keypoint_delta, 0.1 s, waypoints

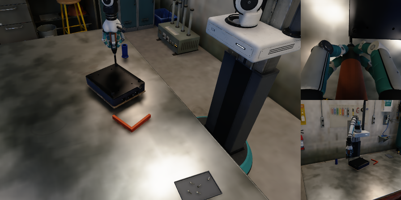R -193 585 1159, 0 100 1, -99 0 16, 31, tips 0 -22 146, 21 -7 145, 14 19 146, -14 20 145, -22 -7 146. Base. Camera 773, 2 65 76, 100 -2 0

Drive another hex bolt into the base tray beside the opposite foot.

R501486500484500502512500498t500522488i472509482m479475479r519475481l529510480 B500500500
